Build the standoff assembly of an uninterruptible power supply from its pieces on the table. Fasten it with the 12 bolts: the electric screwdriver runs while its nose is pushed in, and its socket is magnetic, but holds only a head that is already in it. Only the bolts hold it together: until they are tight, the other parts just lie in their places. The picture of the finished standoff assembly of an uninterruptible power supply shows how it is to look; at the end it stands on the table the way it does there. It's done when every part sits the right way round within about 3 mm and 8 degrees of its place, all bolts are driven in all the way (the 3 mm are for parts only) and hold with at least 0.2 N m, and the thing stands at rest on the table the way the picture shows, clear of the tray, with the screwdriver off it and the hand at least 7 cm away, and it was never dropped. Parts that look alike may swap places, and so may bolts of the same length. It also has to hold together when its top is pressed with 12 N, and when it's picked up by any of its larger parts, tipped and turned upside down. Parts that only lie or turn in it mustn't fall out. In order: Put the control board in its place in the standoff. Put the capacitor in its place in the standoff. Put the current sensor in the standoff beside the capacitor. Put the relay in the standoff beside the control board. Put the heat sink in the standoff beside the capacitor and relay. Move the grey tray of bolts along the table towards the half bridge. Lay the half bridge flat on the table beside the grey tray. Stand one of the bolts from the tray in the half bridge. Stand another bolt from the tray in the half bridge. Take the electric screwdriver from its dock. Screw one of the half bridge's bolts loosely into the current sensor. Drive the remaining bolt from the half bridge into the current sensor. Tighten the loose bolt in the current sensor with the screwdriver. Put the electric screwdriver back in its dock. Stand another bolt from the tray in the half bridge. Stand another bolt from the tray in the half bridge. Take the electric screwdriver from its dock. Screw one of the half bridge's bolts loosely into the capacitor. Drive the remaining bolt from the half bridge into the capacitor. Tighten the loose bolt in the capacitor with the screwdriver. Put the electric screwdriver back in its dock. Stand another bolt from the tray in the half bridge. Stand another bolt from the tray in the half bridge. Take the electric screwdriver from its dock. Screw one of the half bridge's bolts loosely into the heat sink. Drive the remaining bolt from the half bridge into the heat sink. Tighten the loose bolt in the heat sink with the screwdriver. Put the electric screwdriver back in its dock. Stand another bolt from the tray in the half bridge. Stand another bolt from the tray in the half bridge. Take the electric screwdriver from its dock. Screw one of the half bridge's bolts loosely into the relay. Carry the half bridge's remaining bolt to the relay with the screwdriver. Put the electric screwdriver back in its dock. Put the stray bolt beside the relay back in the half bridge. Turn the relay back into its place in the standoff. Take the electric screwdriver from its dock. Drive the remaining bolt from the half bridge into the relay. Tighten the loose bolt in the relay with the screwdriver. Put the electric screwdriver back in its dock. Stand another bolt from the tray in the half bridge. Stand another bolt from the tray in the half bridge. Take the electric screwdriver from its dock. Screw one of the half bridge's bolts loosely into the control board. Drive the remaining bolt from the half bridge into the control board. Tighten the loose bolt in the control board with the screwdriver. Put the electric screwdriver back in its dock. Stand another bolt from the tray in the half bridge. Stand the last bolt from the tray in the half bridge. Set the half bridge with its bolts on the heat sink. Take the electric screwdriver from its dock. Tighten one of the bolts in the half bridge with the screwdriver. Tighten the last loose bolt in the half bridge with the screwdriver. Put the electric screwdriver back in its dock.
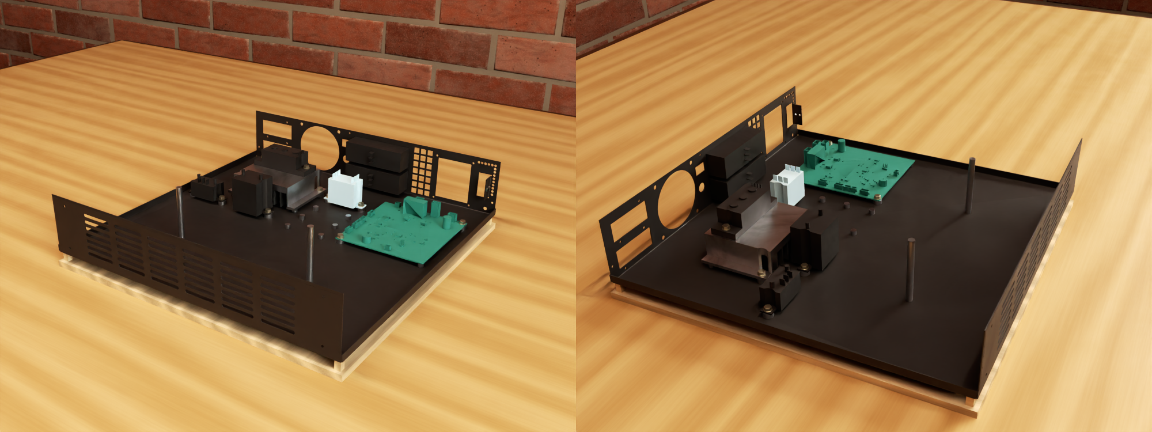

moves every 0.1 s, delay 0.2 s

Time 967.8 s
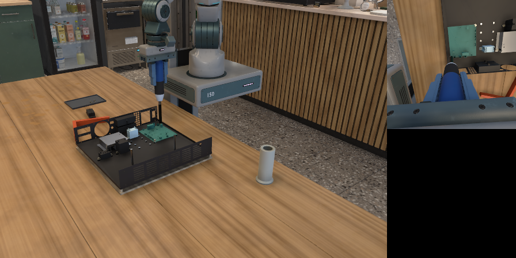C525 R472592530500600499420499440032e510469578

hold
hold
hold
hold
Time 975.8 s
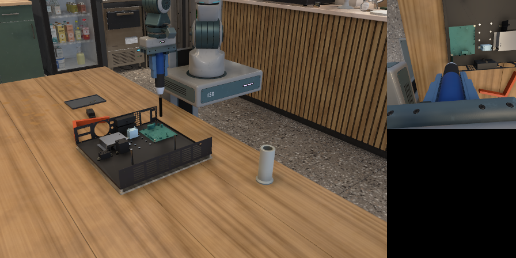C525 R473584530500600499420499440032e511468586

R496487463
R495493454
R495497448500499500500
R496501451
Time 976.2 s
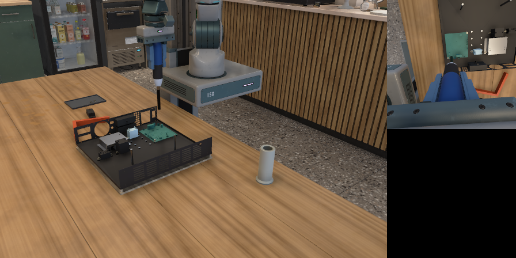C525 R472576521500600499420500440032e511468583

R497506460
R498512473
R499517486
R499517495
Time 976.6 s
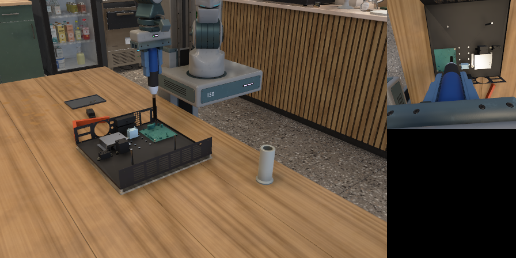C525 R470576503500600500421500439032e511472566

R500513500
R500507500
R500503500
hold
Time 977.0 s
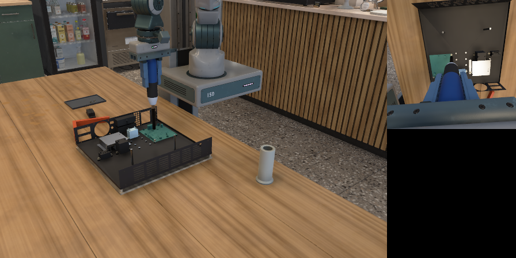C525 R470582498500600499421500439032e511475559

hold
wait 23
R500500500
R500502500
R500506501
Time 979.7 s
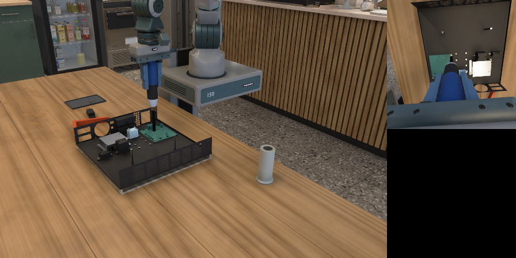C525 R470584498500600499421500439032e510475558

R500510501
R501512501
R501512501
R501509501
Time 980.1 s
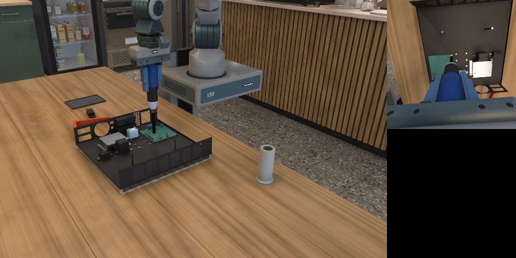C525 R470587498500600499421500439032e510476557

R500506500
R500504500
R500504500
R500503501
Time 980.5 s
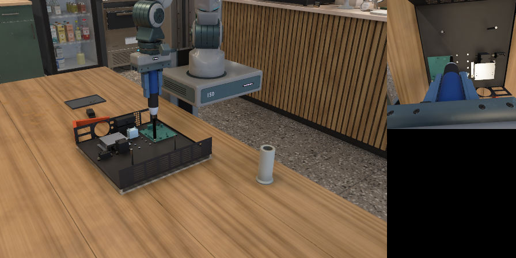C525 R470591498500600499421499439032e510477555

R500503500
R500504500
R500505500
R500505501
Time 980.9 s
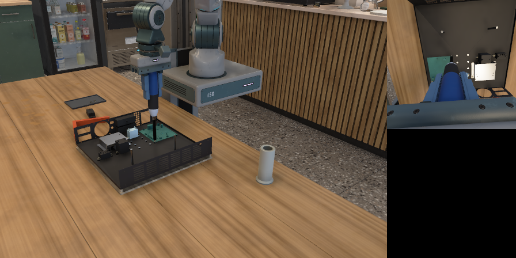C525 R470592498500600499421499439032e510477554

hold
R500503500
hold
R500504500
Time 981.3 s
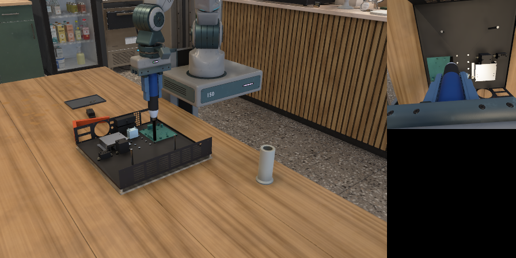C525 R470593498500600499421499439032e509478553

hold
hold
hold
hold
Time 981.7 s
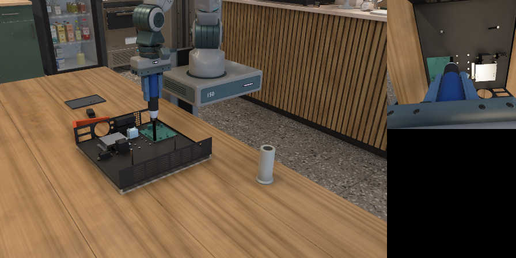C525 R470593498500600499421500439032e509478553

R501503500
hold
R500503500
hold
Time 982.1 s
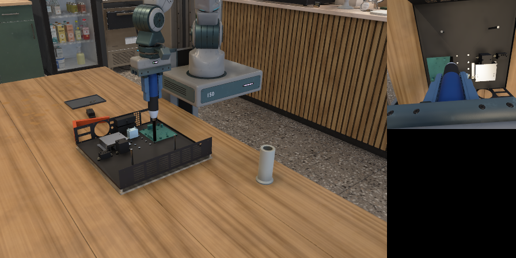C525 R470593498500600499421500439032e509478553

R500503500
hold
R500504500
hold
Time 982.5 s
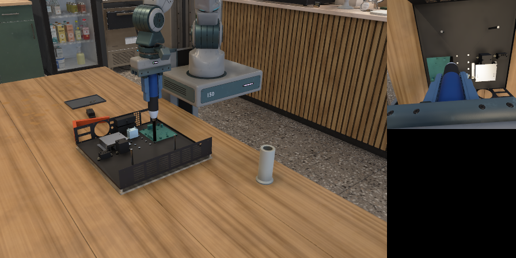C525 R470594498500600499421500439032e509478553

R500503500
hold
hold
R500503500
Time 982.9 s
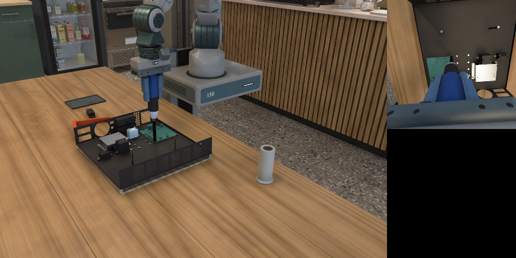C525 R470594498500600499421500439032e509478553

R500504500
hold
hold
hold
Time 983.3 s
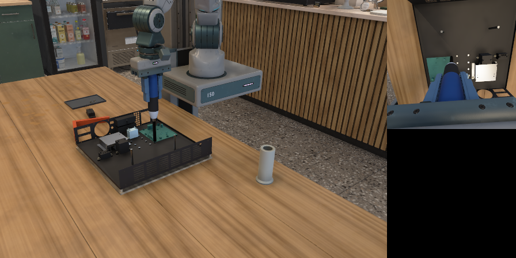C525 R470594498500600499421500439032e509478553

hold
hold
R500503500
hold
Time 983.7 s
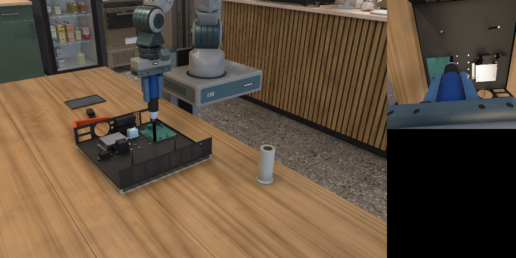C525 R470594498500600499421500439032e509478553

hold
hold
hold
hold
